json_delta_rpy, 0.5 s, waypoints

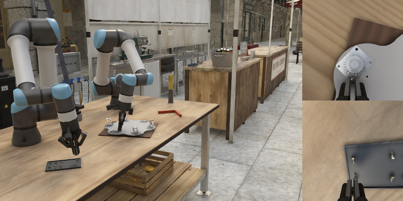R 490 -493 65, 5 14 -99, -80 -59 -13, 3. L 443 -95 50, -18 -13 -97, -57 82 0, 6. Camera 1423 -1412 576, -49 84 -23, 86 50 -2

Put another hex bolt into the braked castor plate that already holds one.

{"right": {"position": {"x": -24.5, "y": 101.5, "z": 10.0}, "rotation": {"roll": 29.8, "pitch": 12.0, "yaw": -12.2}, "grip": 0.00}, "left": {"position": {"x": -0.2, "y": -0.1, "z": -1.7}, "rotation": {"roll": 0.2, "pitch": -0.1, "yaw": 0.0}, "grip": 0.24}}
